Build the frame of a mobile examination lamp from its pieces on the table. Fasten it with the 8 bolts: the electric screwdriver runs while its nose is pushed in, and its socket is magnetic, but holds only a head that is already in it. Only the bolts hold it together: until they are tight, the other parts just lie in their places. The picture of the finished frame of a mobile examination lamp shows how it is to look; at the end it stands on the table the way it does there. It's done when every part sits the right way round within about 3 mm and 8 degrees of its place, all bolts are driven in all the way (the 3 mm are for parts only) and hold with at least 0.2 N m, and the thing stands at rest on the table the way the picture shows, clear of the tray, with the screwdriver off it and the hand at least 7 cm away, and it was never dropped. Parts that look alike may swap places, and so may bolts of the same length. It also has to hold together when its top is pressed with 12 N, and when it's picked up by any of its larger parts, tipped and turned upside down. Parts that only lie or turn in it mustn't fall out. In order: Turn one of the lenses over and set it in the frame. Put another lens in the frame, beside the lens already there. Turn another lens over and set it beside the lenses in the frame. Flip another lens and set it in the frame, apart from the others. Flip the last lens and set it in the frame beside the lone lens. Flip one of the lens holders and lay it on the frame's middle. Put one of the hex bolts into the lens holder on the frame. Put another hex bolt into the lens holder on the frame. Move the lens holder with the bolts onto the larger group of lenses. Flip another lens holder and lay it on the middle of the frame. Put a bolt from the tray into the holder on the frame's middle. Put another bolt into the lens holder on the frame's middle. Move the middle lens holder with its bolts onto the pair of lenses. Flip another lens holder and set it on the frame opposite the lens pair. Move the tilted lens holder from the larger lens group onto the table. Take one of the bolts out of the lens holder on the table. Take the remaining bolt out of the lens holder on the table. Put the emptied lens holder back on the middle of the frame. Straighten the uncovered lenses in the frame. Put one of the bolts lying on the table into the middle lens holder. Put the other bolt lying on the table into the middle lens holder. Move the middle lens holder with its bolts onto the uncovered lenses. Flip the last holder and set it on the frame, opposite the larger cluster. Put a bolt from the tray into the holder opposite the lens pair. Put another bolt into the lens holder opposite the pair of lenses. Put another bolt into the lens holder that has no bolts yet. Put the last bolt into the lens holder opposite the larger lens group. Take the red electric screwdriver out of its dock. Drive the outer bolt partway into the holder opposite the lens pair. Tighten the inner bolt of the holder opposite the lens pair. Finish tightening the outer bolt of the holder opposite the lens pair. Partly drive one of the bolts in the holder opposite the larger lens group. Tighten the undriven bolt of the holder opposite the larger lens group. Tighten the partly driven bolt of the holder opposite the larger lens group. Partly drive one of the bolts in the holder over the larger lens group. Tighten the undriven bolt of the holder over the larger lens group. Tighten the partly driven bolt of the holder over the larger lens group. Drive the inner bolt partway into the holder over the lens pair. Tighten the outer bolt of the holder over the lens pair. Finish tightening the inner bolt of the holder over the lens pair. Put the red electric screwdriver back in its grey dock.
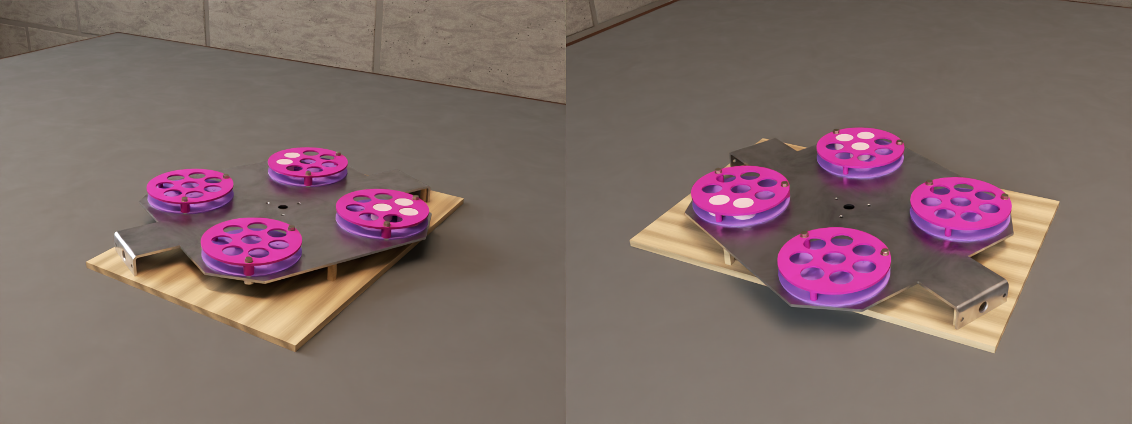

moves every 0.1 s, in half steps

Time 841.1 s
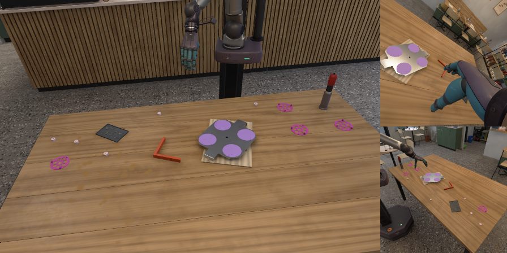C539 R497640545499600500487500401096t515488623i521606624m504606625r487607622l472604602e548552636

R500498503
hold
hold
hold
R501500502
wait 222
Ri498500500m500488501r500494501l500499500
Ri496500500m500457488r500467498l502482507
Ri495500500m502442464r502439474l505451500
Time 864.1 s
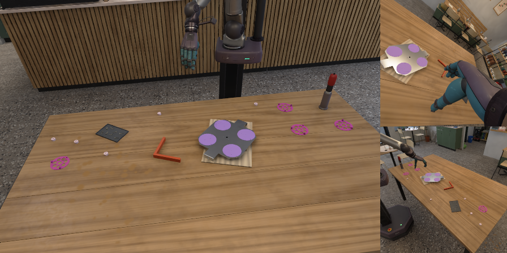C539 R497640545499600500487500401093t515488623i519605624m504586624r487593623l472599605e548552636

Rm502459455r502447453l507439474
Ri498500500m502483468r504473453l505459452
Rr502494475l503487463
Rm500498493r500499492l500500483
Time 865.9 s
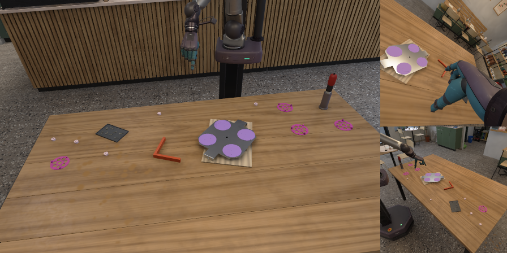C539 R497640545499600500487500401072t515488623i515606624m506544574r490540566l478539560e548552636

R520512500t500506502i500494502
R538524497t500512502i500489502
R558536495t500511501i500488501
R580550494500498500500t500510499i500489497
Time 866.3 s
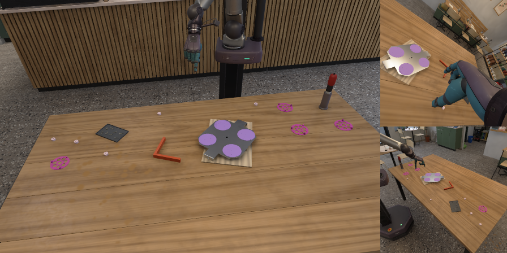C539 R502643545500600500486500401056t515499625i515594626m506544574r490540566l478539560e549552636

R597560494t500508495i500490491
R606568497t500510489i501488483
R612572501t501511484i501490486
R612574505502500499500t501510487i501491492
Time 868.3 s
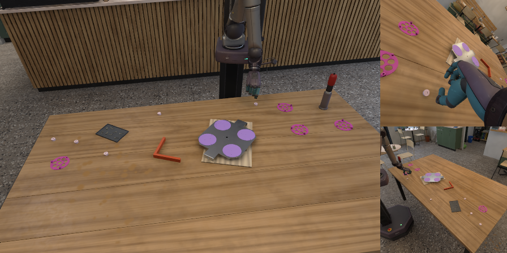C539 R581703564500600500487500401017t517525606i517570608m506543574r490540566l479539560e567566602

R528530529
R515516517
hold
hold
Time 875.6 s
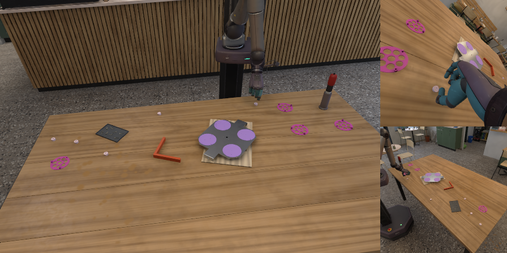C539 R585708568500600500487500401017t517525606i517570608m506543574r490540566l479539560e571570597

R500502503499500513500
R500504503502500520500
R498508504504500529500e552510507
R498512504504500536500
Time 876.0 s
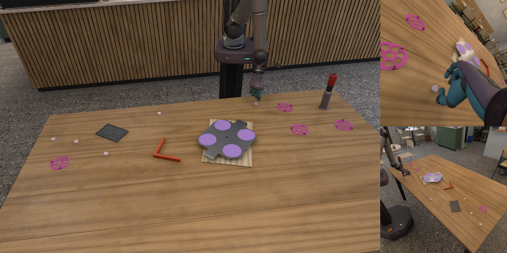C539 R585708568492600500487499401017t517525606i517570608m506543574r490540566l479539560e576570598

R498514504505500541500
R497514507504500544500
R497514507506500545500
R497516507505500548500
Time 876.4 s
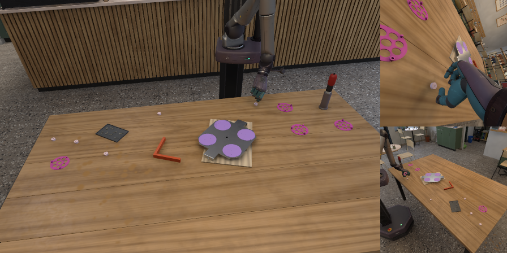C539 R584710568471596503487499401017t517525606i517570608m506543574r490540566l479539560e587574598

R497518507505500548500
R497518507505500548500
R497520507506500545500
R497520507506500543500
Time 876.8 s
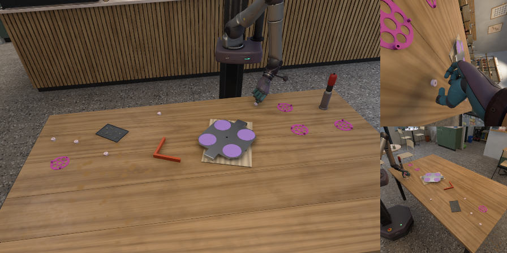C539 R583713569445583506487499401017t517525606i517570608m506543574r490540566l479539560e597582596

R496524505505500538500
R498526504505500534500
R498528504503500528500
R498526504502500520500
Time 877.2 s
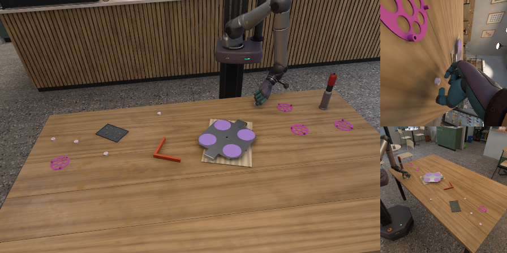C539 R582716569431572509487500401017t517525606i517570608m506543574r490540566l479539560e604591593

R497522502
R498518501500500507500
R498512501
R500508500
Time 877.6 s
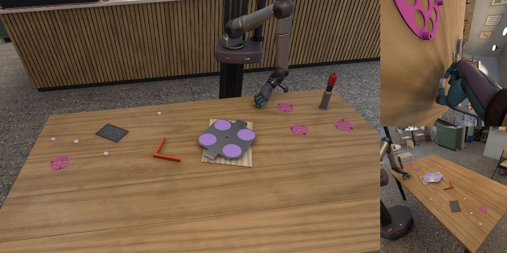C539 R582720570426567509487499401017t517525606i517570608m506543574r490540566l479539560e607596592

hold
hold
hold
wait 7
Rt500502500i500497500
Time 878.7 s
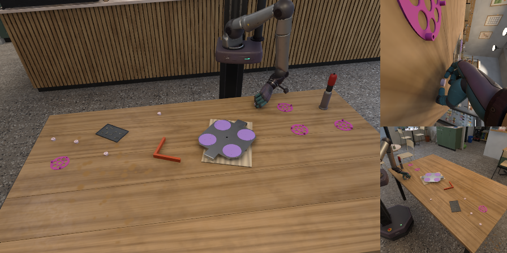C539 R582720569426567509487499401017t517525606i517569608m506543574r490540566l479539560e608596592

Rt500505500i500495500
Ri500495500
Ri501495500
Ri501495500
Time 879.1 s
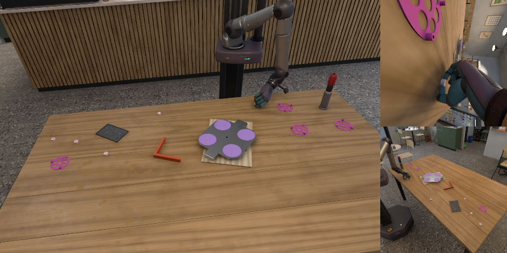C539 R582720569426567509487499401009t517530606i518564608m506543574r490540566l479539560e608596592

Rt500501501i501495500
Rt500498500i500499499
Rt500501499i500498498m500500498r500501498l500500499
Rm500500497r500500497l500500497
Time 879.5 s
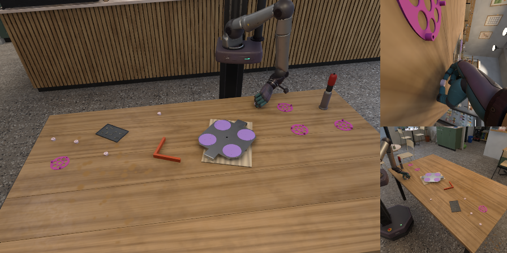C539 R582720569426567509487499401008t517529606i518561607m506543573r490540565l479539559e608596592

Rt500503499i500497500m500500497
Ri500497500m500500497r500500497l501500497
Rt501503499m500500497r500500497
Ri501496498m500500497l500501498
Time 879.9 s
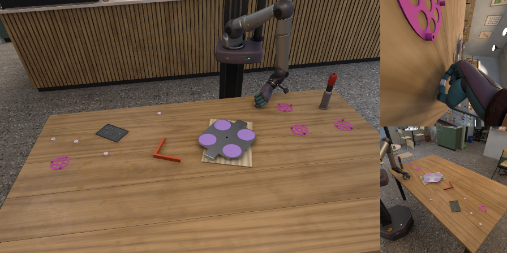C539 R582720569426567509487499401007t518531606i518561608m506543570r491540562l479539556e608596592

Rt500502499m500500497r499501498
Rm500501498l500501499
Rl500501499
Rr500501499
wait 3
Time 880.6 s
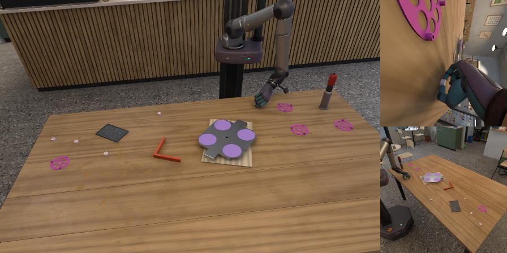C539 R582720569426567509487499401007t518531606i518561608m506544567r490541559l478541554e608596592

hold
R498496504499500498500
R498494504498500494500
R498490504497500485500
R497488502498500477500
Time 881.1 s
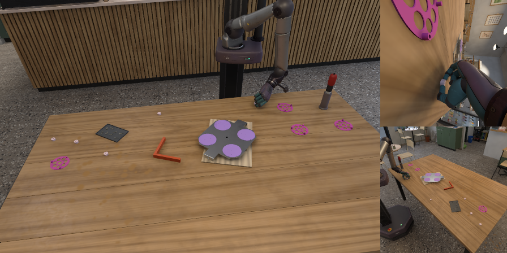C539 R582720570428569509487499401007t518531606i518561608m506544567r490541559l478541554e607595592

R496488501497500468500
R496492501496500461500
R497494502494500455500
R497494502494502455500
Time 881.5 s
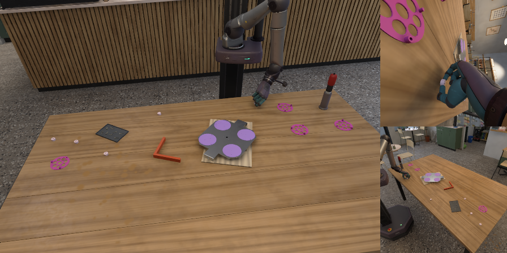C539 R582719569445583506487499401007t518531606i518561608m506544567r490541559l478541554e601588593

R497496502493502453500
R497496502493500453500
R497498502495500452500
R497498502495500452500
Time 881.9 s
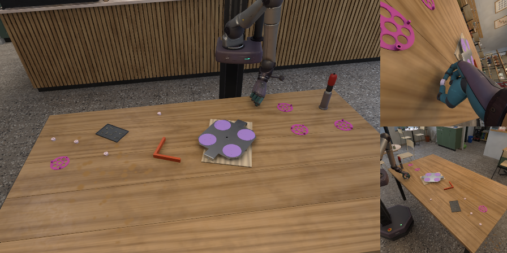C539 R583719569464593503487498401007t518531606i518561608m506544567r490541559l478541554e593583592

R495498504496500454500
R497498502495500452500
R498498504495500452500
R498500504495500452500
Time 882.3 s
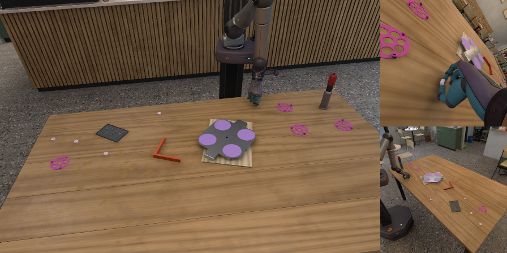C539 R583719569492600500487499401007t518531606i518561608m506544567r490541559l478541554e581581588

R498500504495500452500
R497502502495500452500
R497500502495500452500
R497502502493500453500
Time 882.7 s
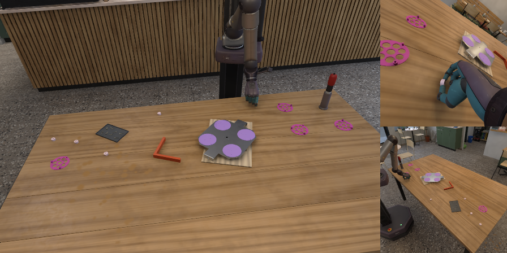C539 R584720569514599498486500401007t518531606i518561608m506544567r490541559l478541554e565584582

R500500503492500451500
R500502503492500451500
R500502503495500452500
R500504503494500455500
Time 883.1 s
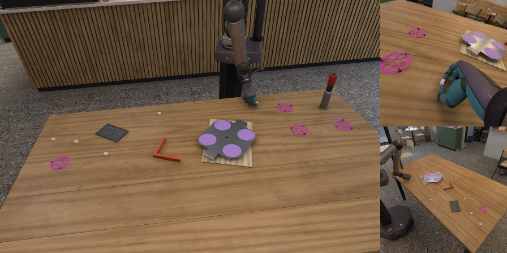C539 R585720569541591494486499401007t518531606i518561608m506544567r490541559l478541554e546592577

R498504501495500462500
R498506501496500471500
R498506501498500480500
R500504503498500487500
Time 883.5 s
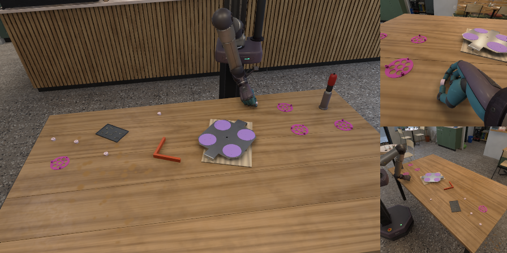C539 R585721569554584492486500401007t518531606i518561608m506544567r490541559l478541554e533600576

R500502503
hold
hold
hold
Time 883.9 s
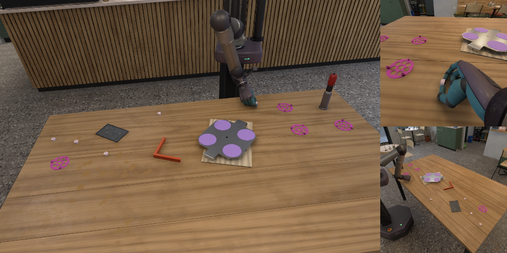C539 R585721569556582491486499401007t518531606i518561608m506544567r490541559l478541554e530602576

hold
hold
hold
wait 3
Ri500496499
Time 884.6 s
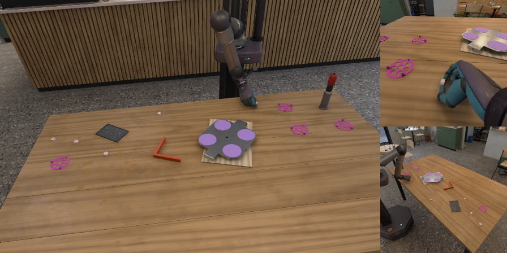C539 R585721569556582492486499401007t518531606i518561608m506544567r490541559l478541554e530602576

Rt500501500i500498500
Rt500499500i500501500
Rt500497501i500502500
Rt500495500i500504499
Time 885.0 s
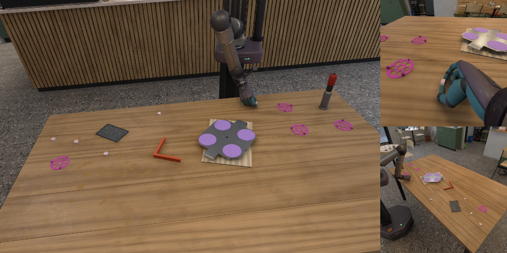C539 R585721569556582492486499401010t518529607i518563608m506544567r490541559l478541554e530602576

Rt499494501i499506499m500500503r500500502l500500502
Rt499497500i499504500m500499505
Rm500499505
Rm500500504r500500502l500500502
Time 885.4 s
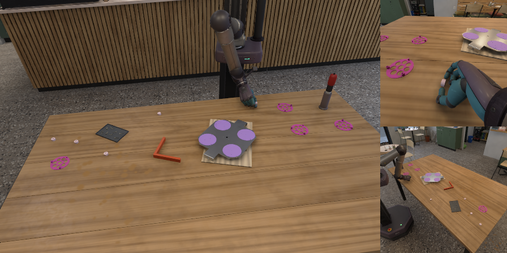C539 R585721569556582492486499401016t517525607i517568608m506543572r490541561l478541556e530602576

hold
Rt500501500m500500502r500500502
Rr500500502l500500501
Rr500500502
hold
Rr500499501l501499501
Rr500499501
hold
Rl500499501
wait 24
R498500501500500503500
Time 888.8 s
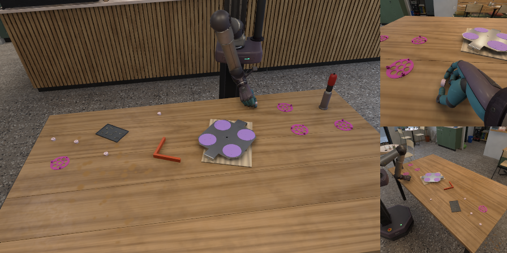C539 R585721569556582492486499401015t517526607i517568608m506543574r490540566l478539560e530602576

R500498503500500507500
R501498502502500516500
R504498502504500526500
R506498501506500535500
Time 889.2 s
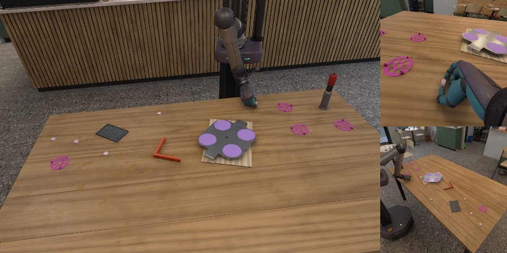C539 R585721569549587493486499401015t517526607i517568608m506543574r490540566l478539560e535599575

R506496501505498541500
R504496502506498545500
R503496500504500546500
R501496502505500548500
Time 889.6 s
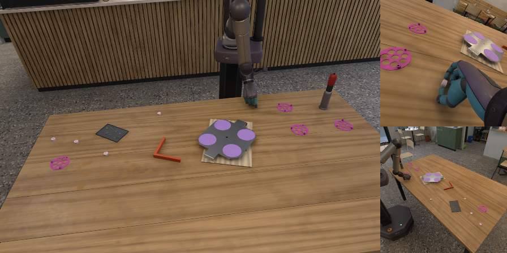C539 R585721569527596496487499401015t517526607i517568608m506543574r490540566l478539560e552591577

R503496500505500548500
R503496500507500547500
R504496502506500545500
R502496503506500545500
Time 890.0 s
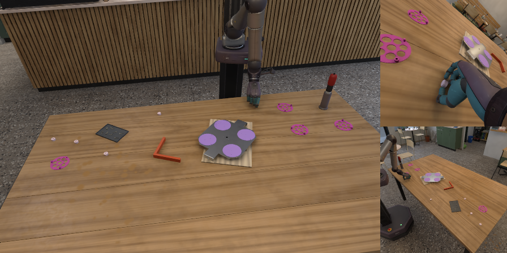C539 R585721569502600499487500401015t517526607i517568608m506543574r490540566l478539560e571584583

R502496503504500546500
R501496502505500548500
R503498500505500548500
R503498500505502548500
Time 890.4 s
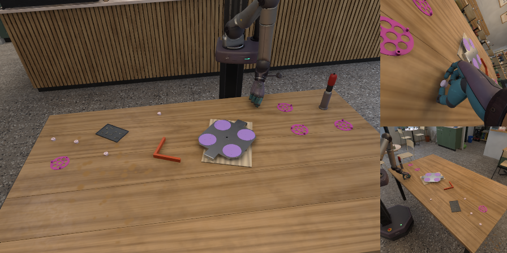C539 R584721569480598502487499401015t517526607i517568608m506543574r490540566l478539560e588582590

R502500503505502548500
R502500503505500548500
R502500503507500547500
R501500502507500547500
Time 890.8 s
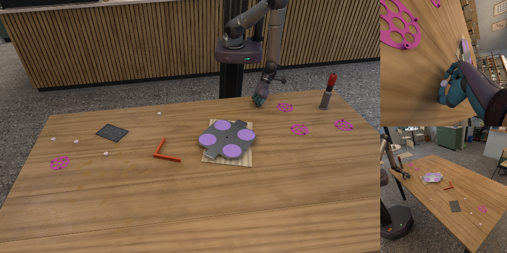C539 R584720569456590505487499401015t517526607i517568608m506543574r490540566l478539560e600585594

R500500503507500547500
R501500504506500545500
R501500504505500541500
R501500504505500534500
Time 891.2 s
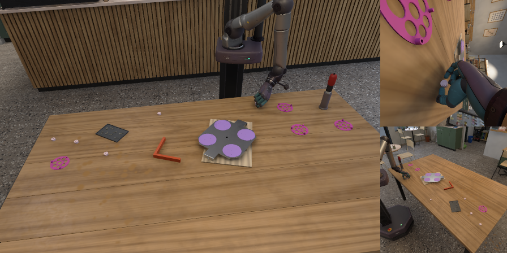C539 R583720569435576508487499401015t517526607i517568608m506543574r490540566l478539560e607591595

R500500503504500526500
R498500501503500518500
R498500501501500512500
hold
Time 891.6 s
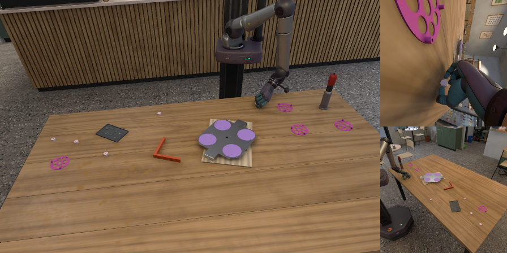C539 R583720570426567509487500401015t517526607i517568608m506543574r490540566l478539560e610595594

hold
hold
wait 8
Rt501505500i501495500
hold
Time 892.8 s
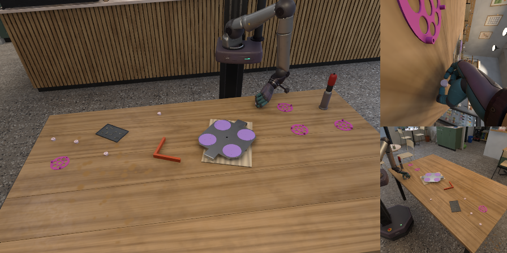C539 R583720569426567509487500401011t517529607i518566608m506543574r490540566l478539560e610596594

Ri500495500
Ri501495500
Rt499497499i500499499
Rt500500498i501497498m500500498r500500499l501500499
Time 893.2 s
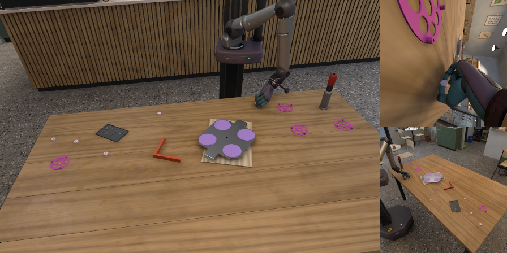C539 R583720569426567509487500401009t517529606i518562608m506543574r490540566l478539559e610596594

Ri500498498m500500497r500500497l501500497
Rt500502499i500497499m500500497
Rt500502500m500500497r500500497l501500497
Ri501497499m500500497r500500497
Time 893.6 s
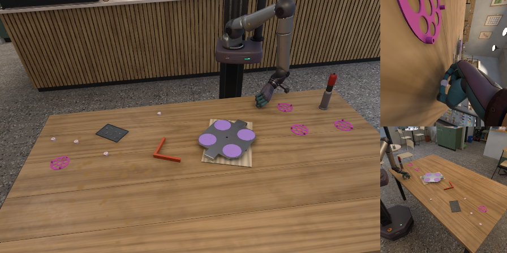C539 R583720569426567509487500401008t518530606i518562607m506543571r490540563l479539556e610596594

Rt500502500i501496499m500500497l500501498
Rm500500497r500501498
Rm500501498l500501499
Rr500501499l500501499
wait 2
R498498501499500498500
